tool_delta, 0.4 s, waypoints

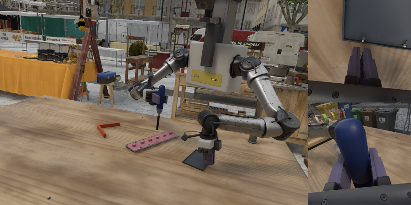R 58 266 974, 49 -1 -87, -87 -2 -49, 32. L 267 463 793, 15 98 -10, 57 0 82, 4. Base. Camera 501, 2 28 96, 100 -9 0

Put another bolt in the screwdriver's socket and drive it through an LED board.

R501500500500500500469 L501501511500500500503 B500500500
